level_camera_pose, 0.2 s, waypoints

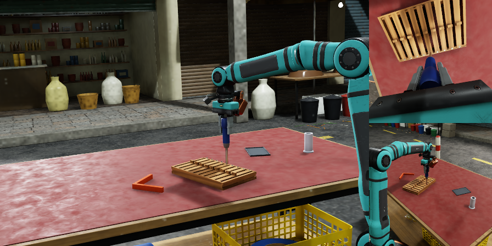R 153 358 1683, -1 100 -1, -62 0 79, 35. Base. Camera 532, -1 19 98, 100 5 0
R538590671499600499438500579035 B500500500

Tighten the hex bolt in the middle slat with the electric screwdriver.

R538590671499600499438500579025
